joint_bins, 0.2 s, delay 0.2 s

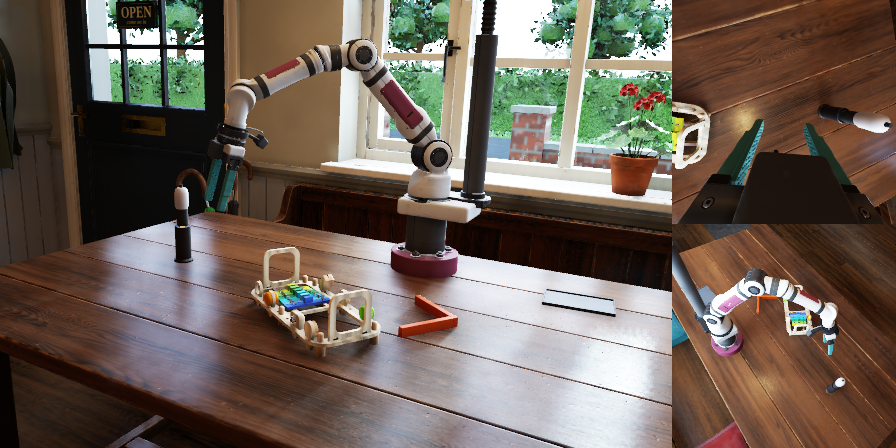R joints 44 35 81 -22 59 -32, 360 -380 188, 12 -23 -97, -43 -89 16, 60. Camera 1375 488 471, -85 -46 -24, -49 87 3

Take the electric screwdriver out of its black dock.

141 127 126 134 123 143 190
